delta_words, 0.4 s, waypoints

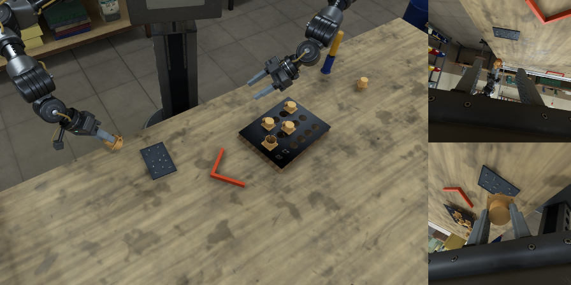R -333 863 656, 56 82 12, -79 48 38, 32. L 159 780 817, -78 59 -19, 26 3 -97, 56. Base. Camera 1047, 2 80 60, 100 -3 0

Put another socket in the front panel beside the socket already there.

R right 120 up 42 away 61 tipaway 6 cw 1 tipright 26 close 31 L left 76 up 3 near 6 tipnear 7 cw 2 tipleft 26 B500500500
